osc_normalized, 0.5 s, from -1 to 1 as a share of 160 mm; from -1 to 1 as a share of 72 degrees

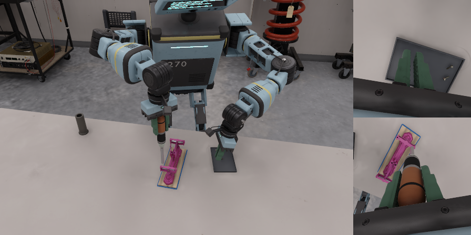R 614 -157 270, 0 1 -100, 47 -88 0, 30. L 557 77 60, 2 -21 -98, -100 0 -2, 7. Base. Camera 1341 -170 861, -80 7 -60, 9 100 0

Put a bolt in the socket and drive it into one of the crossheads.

[0.000, 0.000, 0.000, 0.000, 0.000, 0.000, 1.00, -0.021, 0.080, -0.129, 0.149, 0.009, -0.005, 0.84, 0.000, 0.000, 0.000]
